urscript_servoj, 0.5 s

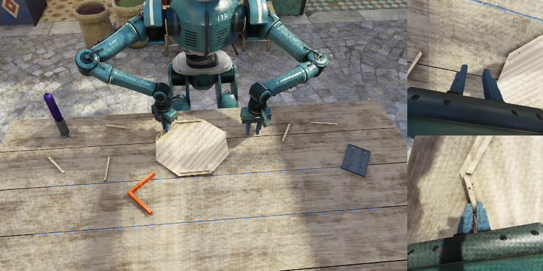R joints 77 54 -111 127 -116 70 -57, 309 -195 28, 0 1 -100, 69 72 1, 8. L joints 71 41 -79 105 -104 91 61, 441 162 113, 0 -1 -100, 0 -100 1, 30. Torso joints 381. Base. Camera 1293 -118 1064, -66 6 -75, 9 100 0
servoj([1.3425, 0.9475, -1.9381, 2.2235, -2.0269, 1.2220, -0.9965]) # right
rq_move(237) # right
servoj([1.2305, 0.7218, -1.3818, 1.8281, -1.8227, 1.5945, 1.0707]) # left
rq_move(186) # left
set_torso([0.381])
set_base([0.000, 0.000, 0.0000])

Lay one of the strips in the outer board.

servoj([1.3356, 0.9345, -1.9377, 2.2169, -2.0327, 1.2212, -0.9875]) # right
rq_move(255) # right
